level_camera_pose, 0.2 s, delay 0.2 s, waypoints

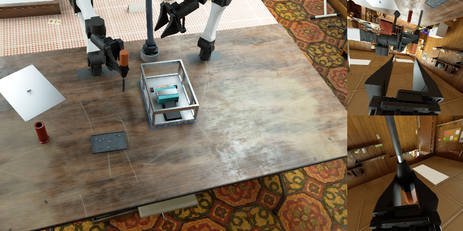R -113 1032 1058, 68 0 -74, 74 2 68, 34. L 28 952 1214, -80 32 -51, 53 0 -85, 50. Camera 2071, 7 78 63, 100 -9 0
R472758514568500426574502568034 L507738554420532449553500415050

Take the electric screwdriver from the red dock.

R484759529585501447553502585024 L507738554421533449554500416051
